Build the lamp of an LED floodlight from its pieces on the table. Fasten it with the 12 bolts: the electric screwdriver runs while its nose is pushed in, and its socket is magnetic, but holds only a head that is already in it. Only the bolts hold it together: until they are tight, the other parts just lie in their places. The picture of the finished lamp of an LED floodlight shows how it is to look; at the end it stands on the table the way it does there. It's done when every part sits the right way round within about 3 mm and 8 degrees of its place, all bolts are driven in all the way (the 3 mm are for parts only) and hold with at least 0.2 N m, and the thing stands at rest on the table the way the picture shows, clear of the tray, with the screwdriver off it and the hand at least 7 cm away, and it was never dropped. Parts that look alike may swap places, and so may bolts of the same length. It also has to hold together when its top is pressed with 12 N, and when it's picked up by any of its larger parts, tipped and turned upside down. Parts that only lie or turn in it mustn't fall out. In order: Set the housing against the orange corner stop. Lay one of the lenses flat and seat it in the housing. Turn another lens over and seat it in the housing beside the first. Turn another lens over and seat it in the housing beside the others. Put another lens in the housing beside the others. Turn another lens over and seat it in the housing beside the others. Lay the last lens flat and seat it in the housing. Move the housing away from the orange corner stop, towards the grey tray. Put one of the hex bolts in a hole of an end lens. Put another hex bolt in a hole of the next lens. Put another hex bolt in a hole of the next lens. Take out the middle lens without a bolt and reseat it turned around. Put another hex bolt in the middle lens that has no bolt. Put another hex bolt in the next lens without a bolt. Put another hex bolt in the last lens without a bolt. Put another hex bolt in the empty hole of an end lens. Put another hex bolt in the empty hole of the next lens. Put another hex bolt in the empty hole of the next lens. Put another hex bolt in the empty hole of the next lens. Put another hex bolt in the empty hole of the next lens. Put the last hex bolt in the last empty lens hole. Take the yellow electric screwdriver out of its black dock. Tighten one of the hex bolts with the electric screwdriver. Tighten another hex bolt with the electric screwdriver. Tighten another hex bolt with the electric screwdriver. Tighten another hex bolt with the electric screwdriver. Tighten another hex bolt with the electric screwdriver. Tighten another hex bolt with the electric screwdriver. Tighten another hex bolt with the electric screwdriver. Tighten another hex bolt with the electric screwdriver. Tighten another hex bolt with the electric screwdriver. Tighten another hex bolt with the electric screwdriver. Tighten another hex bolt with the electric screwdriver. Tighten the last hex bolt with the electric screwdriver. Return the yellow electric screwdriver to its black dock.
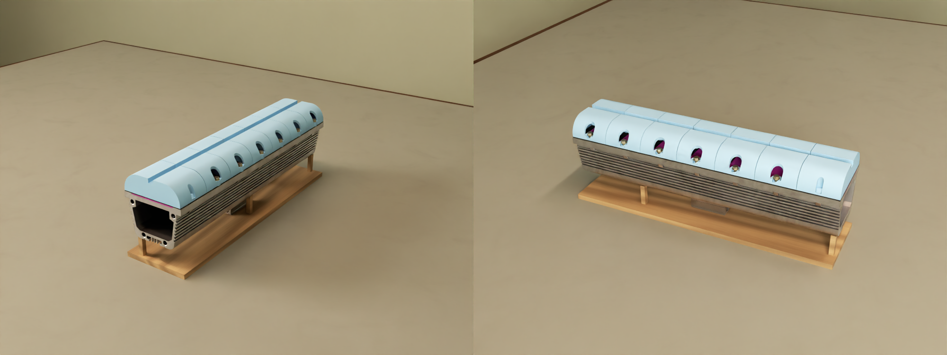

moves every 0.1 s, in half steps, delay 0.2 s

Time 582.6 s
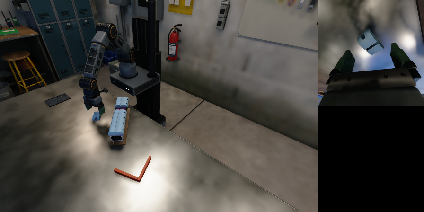C538 R402667449499600499587500451094e421564512

R500502500500536500500
R500502500501536498500
R500502500501538498500
R498504499500538500500
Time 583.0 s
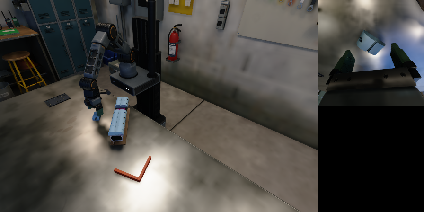C538 R402668449499600499570500428094e421564512

R500504500500536500500
R500504500500536500500
R499504502500536500500
R499506502500536500500
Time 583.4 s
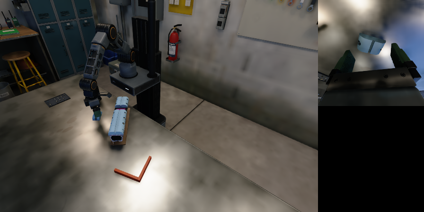C538 R402669449499600500546500411094e421565512

R500506500500538500500
R500506500500536500500
R500510500500532500500
R500520500500526500500
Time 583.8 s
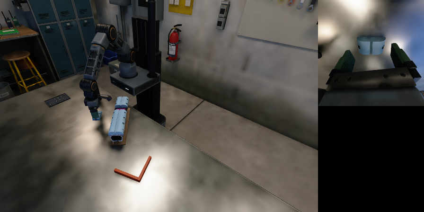C538 R402670449499600500519500402094e421565511

R500528500500516500500
R500530500500506500500
R500524500500502500500
hold
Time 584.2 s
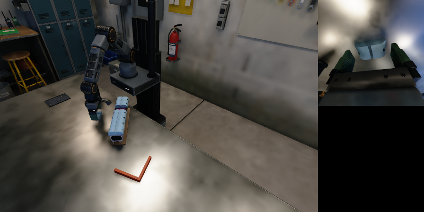C538 R402676449499600500506500400094e420568509

R500502500
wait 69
R500502500
R503506499499500497500
R503508499499500497466
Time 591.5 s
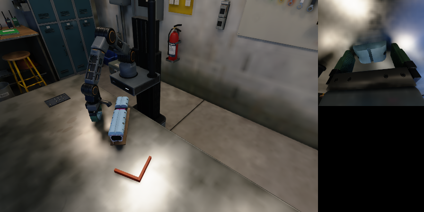C538 R402677449499600500506500400094e420569508

hold
R500500500
hold
hold
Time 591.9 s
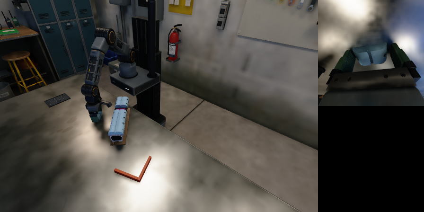C538 R402678449500600500506500400084e419570507

hold
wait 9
R500494500
R500484500
R504470501500494500500
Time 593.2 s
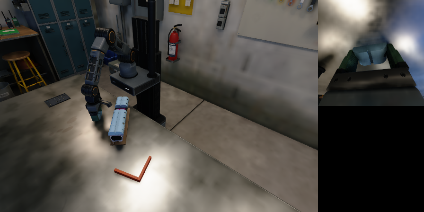C538 R402678449500600500506500400076e420569508

R513458499500486500500
R522448496500476500500
R528440494502470501500
R532440495502466501500
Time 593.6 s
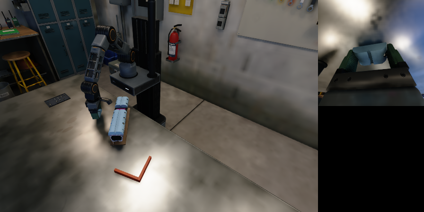C538 R404671448500600499513499401076e422565511

R533446493501464498500
R532452495501464498500
R532458495500464500500
R532462495500466500500
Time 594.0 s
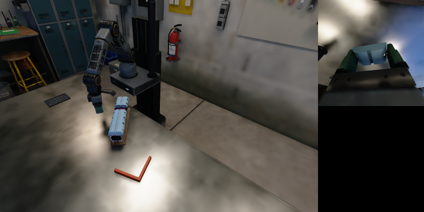C538 R411658447500600500539500408076e426560516

R533464493500466500500
R533468493500464500500
R533472493500464500500
R532476492500464500500
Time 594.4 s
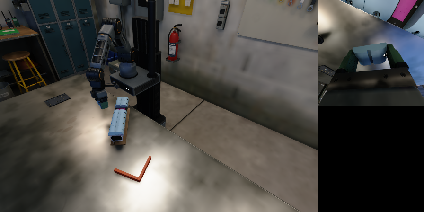C538 R419650446499600500562501422076e430557519

R533480493500464500500
R532482495500466500500
R532484495501466498500
R532488495501464498500
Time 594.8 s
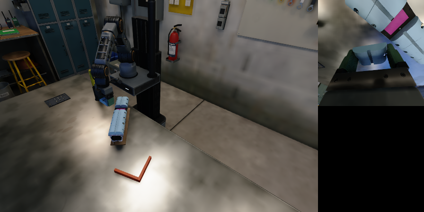C538 R426645444499600500581501442076e433556520

R533492493498464499500
R533494493498464499500
R532498495500466500500
R532506495500466500500
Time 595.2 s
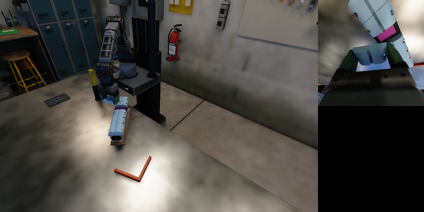C538 R433642443500600500594500466076e436556520

R532512495500464500500
R531518494500466500500
R525522495500472500500
R519524496500480500500
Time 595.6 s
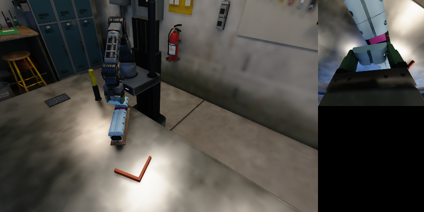C538 R440644442499600500600501493076e438557518

R510524499500490500500
R502520501500496500500
hold
hold
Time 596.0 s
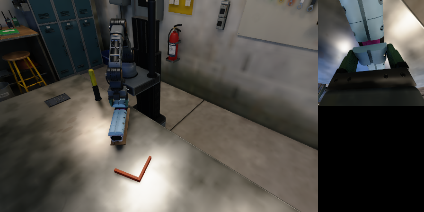C538 R444649441499600500600501506076e440559516

hold
R500500500
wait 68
R502502501503500499500
R502504501507500500500
R500506500510500499500
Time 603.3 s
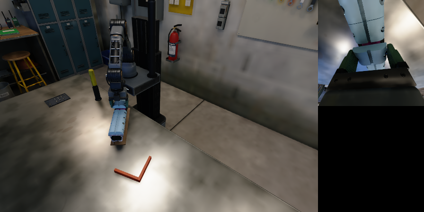C538 R444650441499600500600501506076e440559515

R500506500508500498500
R499506502504500501500
R499504502
R500504500
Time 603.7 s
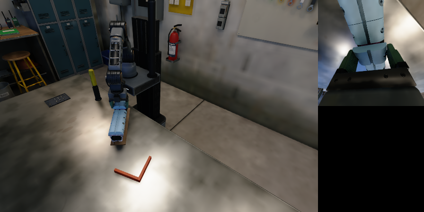C538 R444651441500600506600500506076e440561513

hold
hold
R501500498
hold
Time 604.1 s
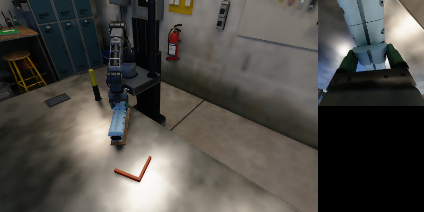C538 R444652442499600507600501506076e440562513

hold
R500500500497500498500
R498502499494500498500
R498502499493500500500
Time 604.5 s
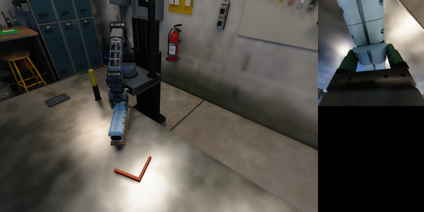C538 R444652441500600506600500506076e440562513

R500502500494500501500
R500502500496500499500
R500500500496500499500
R499502502
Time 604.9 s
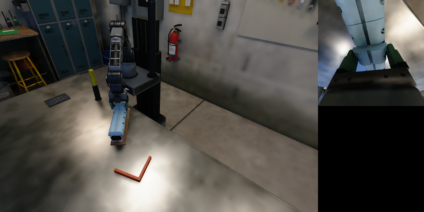C538 R444653441500600501600500506076e440561514

hold
R500502500
R500502500
hold
